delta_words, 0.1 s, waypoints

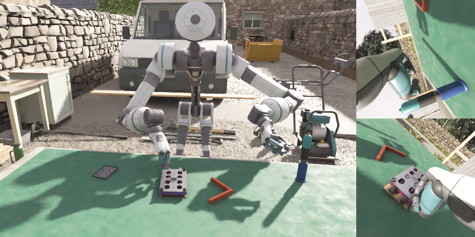R -66 643 1145, 2 100 -5, 25 -5 -97, 1, tips 24 41 133, 27 70 136, 9 54 89. L 496 533 1104, 74 36 -57, 61 -2 79, 7, tips 24 -39 134, 26 -78 136, 9 -54 93. Base. Camera 689, 0 33 95, 100 0 0

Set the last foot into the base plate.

R right 1 down 11 close 1t500500499i500500499m500500500 Lt500501500i500500500m500500500 B500500500
